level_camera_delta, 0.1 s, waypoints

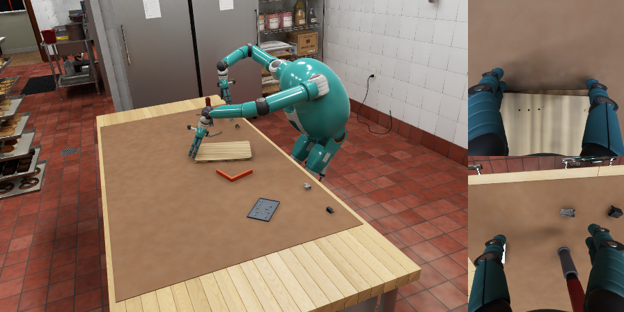R -118 777 2404, 0 100 0, 34 0 -94, 126, tips 0 -75 146, 12 74 147, -12 74 147. L -290 884 1884, -43 90 0, 9 4 99, 126, tips 0 75 145, 12 -74 147, -12 -74 147. Base. Camera 1669, -3 45 89, 100 7 0

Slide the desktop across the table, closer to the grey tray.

R500500500500500500500t500500500i500500500m500500500 L530505485500501500500
